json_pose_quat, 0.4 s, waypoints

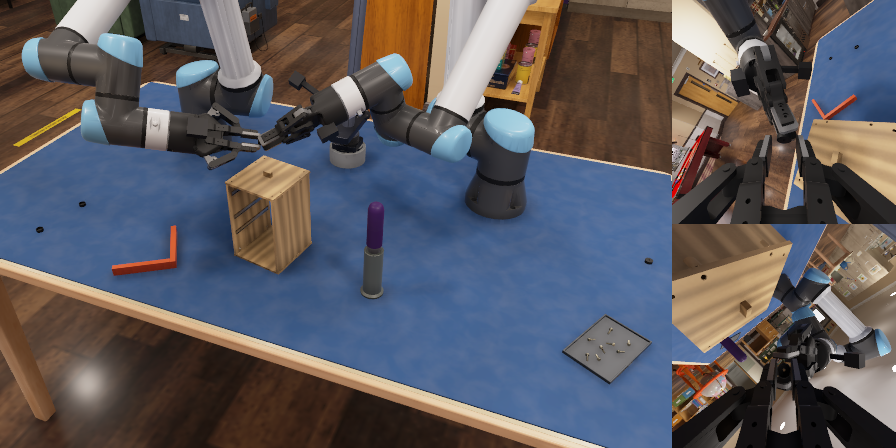R 467 -35 287, -54 80 -24, -67 -24 71, 15. L 445 8 290, 63 -69 -35, -67 -24 -71, 28. Camera 1363 506 845, -75 -30 -59, -37 93 0
{"right": {"position": [0.467, -0.035, 0.287], "rotation": [0.048, -0.493, 0.616, 0.613], "gripper": 0.015}, "left": {"position": [0.445, 0.008, 0.290], "rotation": [0.006, -0.547, 0.615, -0.568], "gripper": 0.028}}

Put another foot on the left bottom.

{"right": {"position": [0.468, -0.043, 0.287], "rotation": [0.046, -0.496, 0.622, 0.605], "gripper": 0.000}, "left": {"position": [0.442, 0.020, 0.290], "rotation": [0.008, -0.545, 0.617, -0.567], "gripper": 0.027}}
